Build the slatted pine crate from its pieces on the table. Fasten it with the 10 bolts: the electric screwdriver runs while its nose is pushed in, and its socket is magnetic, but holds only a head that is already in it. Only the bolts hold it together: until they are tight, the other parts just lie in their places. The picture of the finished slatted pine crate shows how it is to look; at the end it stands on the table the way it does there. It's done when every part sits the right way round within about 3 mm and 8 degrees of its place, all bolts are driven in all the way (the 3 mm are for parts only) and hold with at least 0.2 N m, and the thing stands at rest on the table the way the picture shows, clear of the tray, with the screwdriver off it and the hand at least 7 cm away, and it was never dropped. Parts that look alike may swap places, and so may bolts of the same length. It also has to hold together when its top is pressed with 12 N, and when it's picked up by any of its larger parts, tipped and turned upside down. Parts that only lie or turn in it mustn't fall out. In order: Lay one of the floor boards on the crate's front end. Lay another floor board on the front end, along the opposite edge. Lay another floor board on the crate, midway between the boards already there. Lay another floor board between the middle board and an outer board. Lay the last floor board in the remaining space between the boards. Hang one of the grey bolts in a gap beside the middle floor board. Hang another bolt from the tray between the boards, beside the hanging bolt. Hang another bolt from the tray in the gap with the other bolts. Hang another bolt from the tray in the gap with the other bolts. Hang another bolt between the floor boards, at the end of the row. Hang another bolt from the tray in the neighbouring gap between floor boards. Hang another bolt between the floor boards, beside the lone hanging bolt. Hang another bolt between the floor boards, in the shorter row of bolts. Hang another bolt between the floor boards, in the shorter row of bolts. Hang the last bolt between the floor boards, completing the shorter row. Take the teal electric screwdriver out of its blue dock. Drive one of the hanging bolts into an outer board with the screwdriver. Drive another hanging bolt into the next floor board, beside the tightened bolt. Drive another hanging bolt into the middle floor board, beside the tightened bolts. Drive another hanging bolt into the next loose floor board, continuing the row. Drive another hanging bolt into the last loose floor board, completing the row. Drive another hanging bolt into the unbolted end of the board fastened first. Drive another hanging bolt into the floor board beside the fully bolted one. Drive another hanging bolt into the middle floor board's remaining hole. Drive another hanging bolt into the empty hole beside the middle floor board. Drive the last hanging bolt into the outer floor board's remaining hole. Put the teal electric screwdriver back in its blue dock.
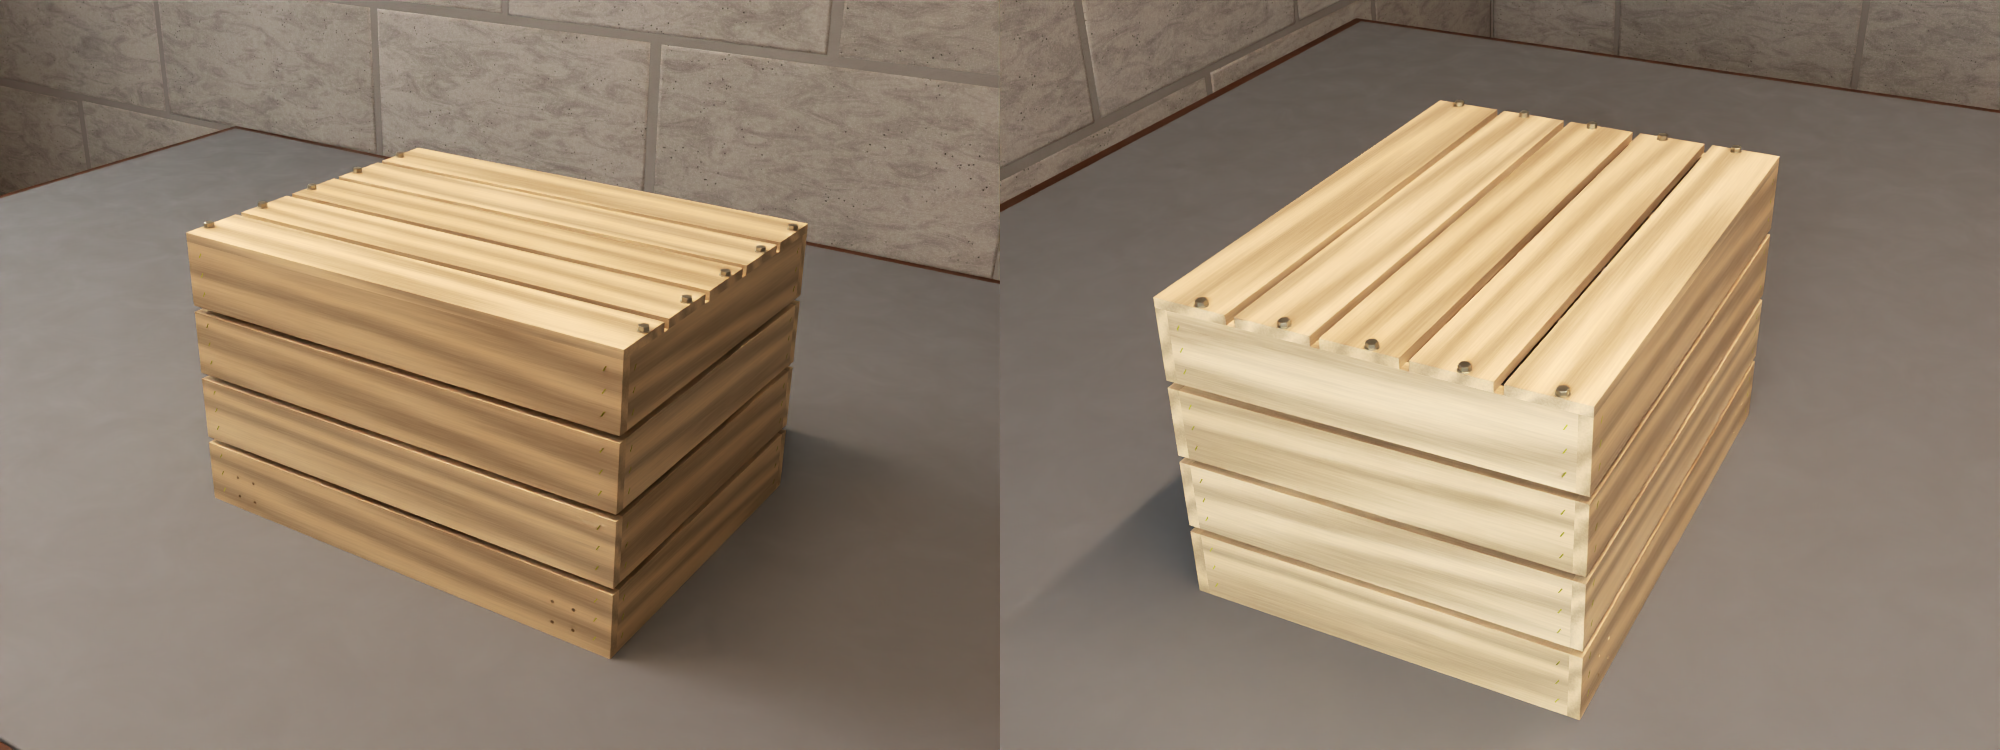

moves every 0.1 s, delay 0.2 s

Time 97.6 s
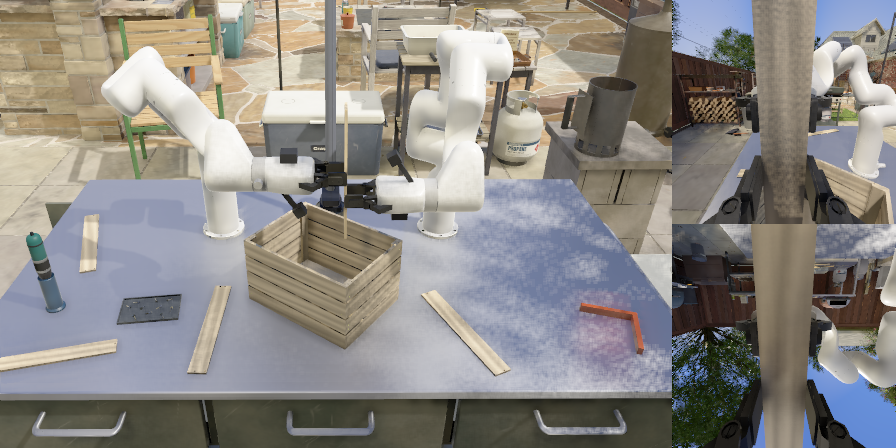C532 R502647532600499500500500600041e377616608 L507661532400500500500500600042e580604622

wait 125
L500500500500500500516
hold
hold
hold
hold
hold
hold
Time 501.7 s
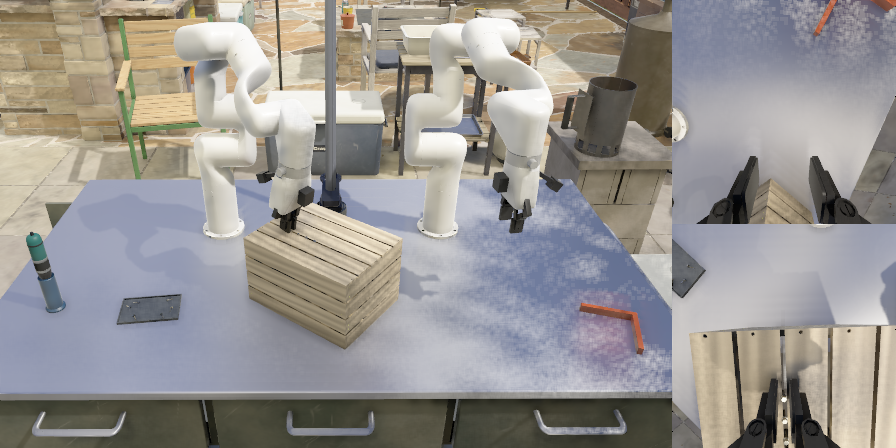C532 R470693554487599510563500577011e421604633 L603686544500600500518500402051e582606647

hold
hold
hold
hold
hold
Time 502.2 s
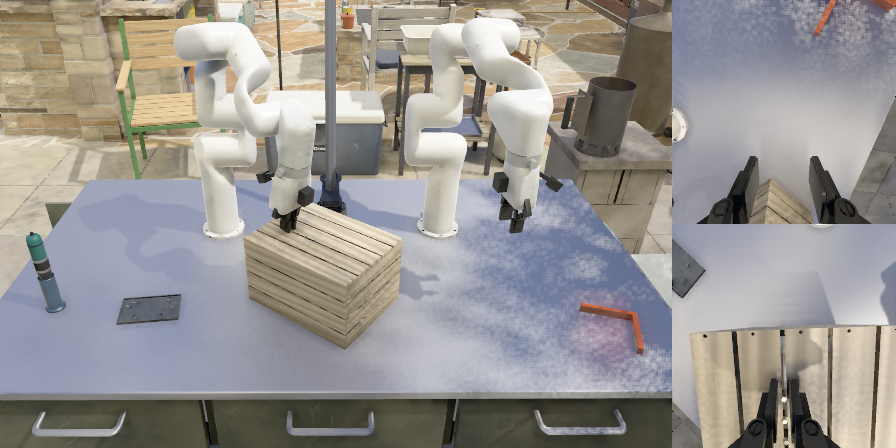C532 R470693554487599510563500577011e421604633 L603686544500600500518500402051e582606647

hold
hold
hold
hold
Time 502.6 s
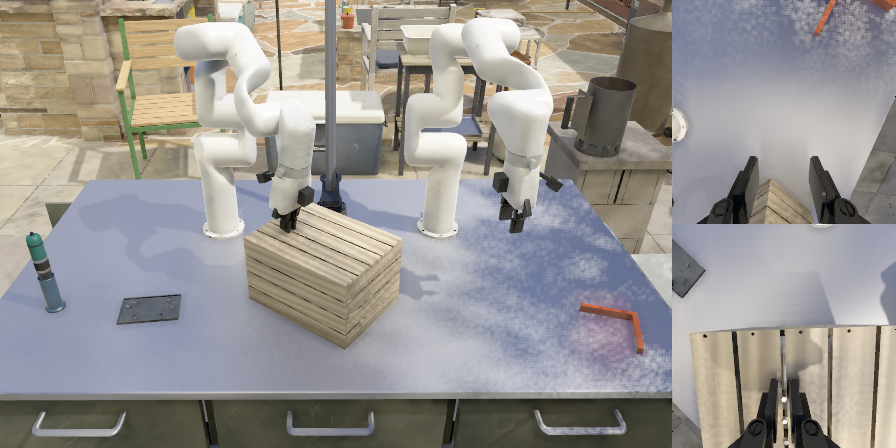C532 R470693554487599510563500577011e421604633 L603686544500600500518500402051e582606647

hold
hold
hold
hold
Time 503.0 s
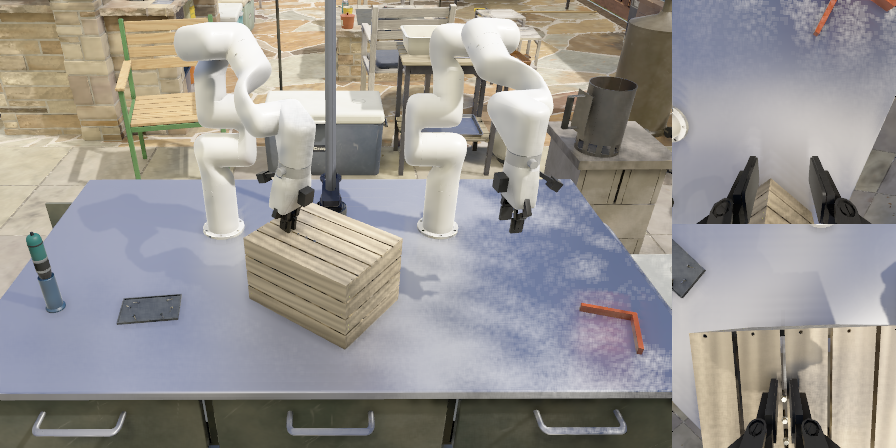C532 R470693554487599510563500577011e421604633 L603686544500600500518500402051e582606647

hold
hold
hold
hold
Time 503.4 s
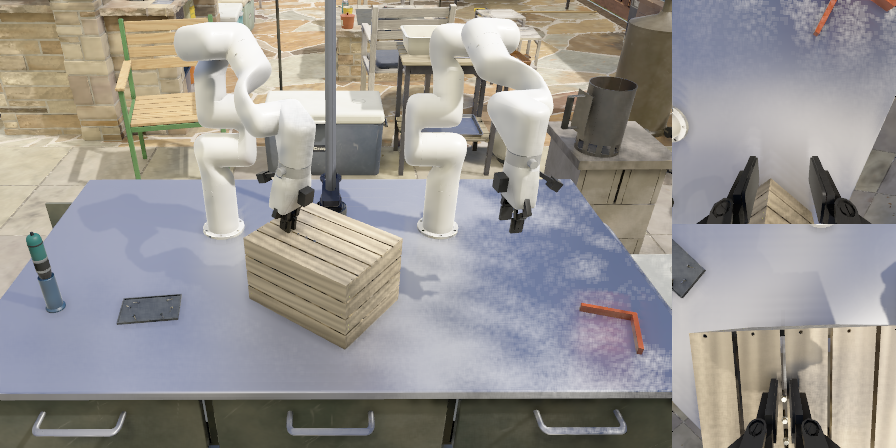C532 R470693554487599510563500577011e421604633 L603686544500600500518500402051e582606647

hold
hold
hold
hold
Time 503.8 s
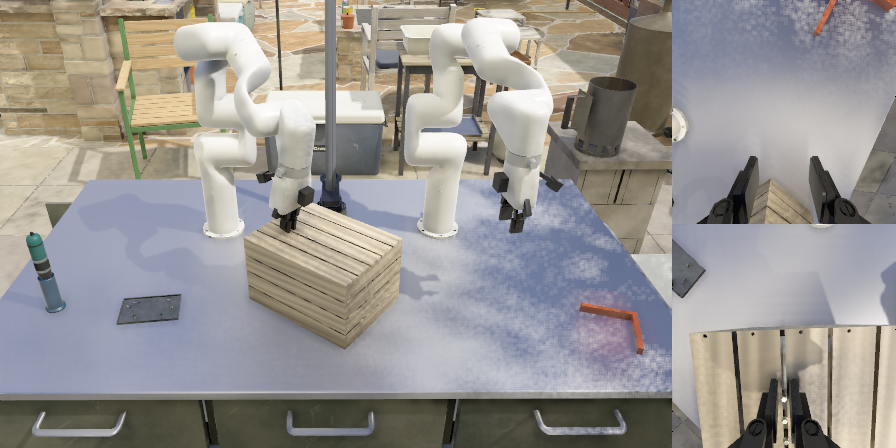C532 R470693554487599510563500577011e421604633 L603686544500600500518500402051e582606647

hold
hold
hold
hold
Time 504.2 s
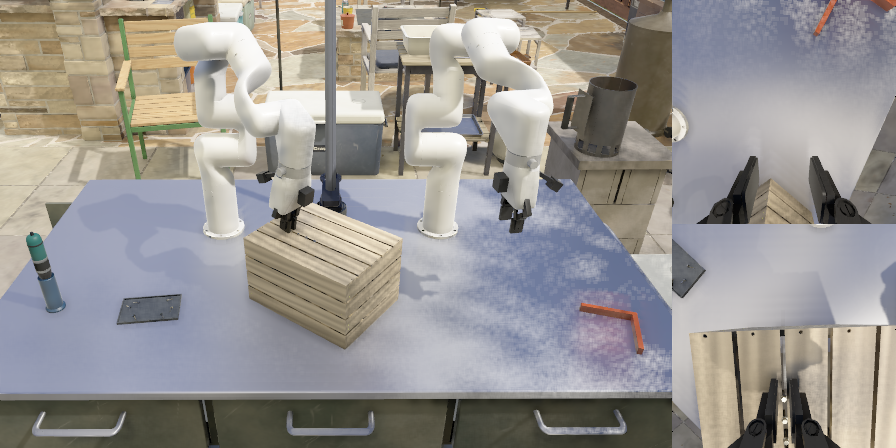C532 R470693554487599510563500577011e421604633 L603686544500600500518500402051e582606647

hold
hold
hold
hold
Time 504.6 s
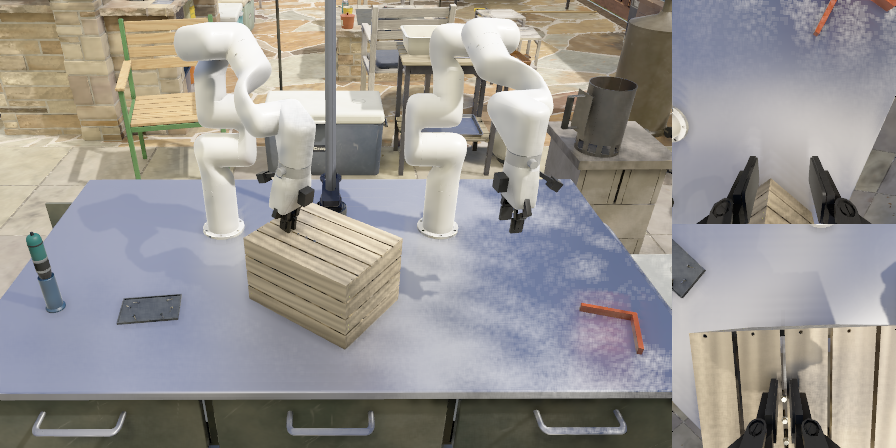C532 R470693554487599510563500577011e421604633 L603686544500600500518500402051e582606647

hold
hold
hold
hold
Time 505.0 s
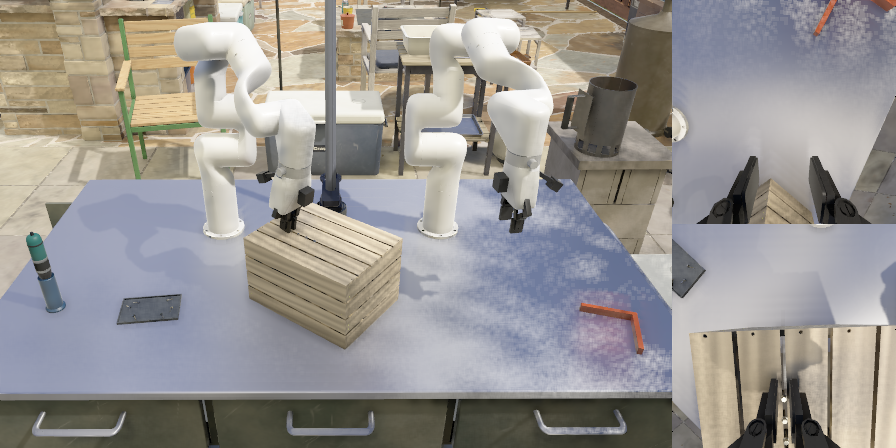C532 R470693554487599510563500577011e421604633 L603686544500600500518500402051e582606647

hold
hold
hold
hold
